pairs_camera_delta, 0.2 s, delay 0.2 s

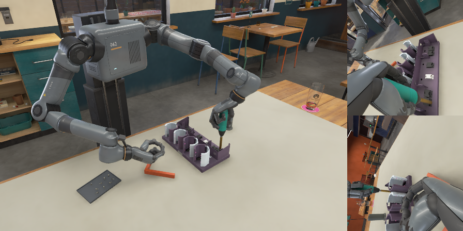R -55 124 1016, 64 -46 62, 68 71 -19, 0, tips 17 39 107, 24 51 108, 6 44 67, -13 42 60. L 215 42 1035, 10 92 39, 97 -2 -22, 28, tips 18 -25 123, 26 -71 125, 6 -68 124, -14 -43 56. Base. Camera 731, -1 -86 -51

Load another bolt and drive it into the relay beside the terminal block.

R: position x=+0 y=+1 z=+0 rotation rx=+0.0 ry=+0.0 rz=+0.0 thumb thumb_x=+2 thumb_y=+2 thumb_z=-1 index index_x=+0 index_y=-2 index_z=-1 middle middle_x=+0 middle_y=+0 middle_z=+0 ring ring_x=+0 ring_y=+0 ring_z=+0 | L: position x=+0 y=+2 z=+1 rotation rx=+0.2 ry=+0.1 rz=+0.2 grip=-15 thumb thumb_x=+1 thumb_y=-27 thumb_z=-9 index index_x=+0 index_y=+14 index_z=-3 middle middle_x=-1 middle_y=+9 middle_z=-3 ring ring_x=+0 ring_y=+1 ring_z=+1 | base forward=+0 left=+0 turn_left=+0.0
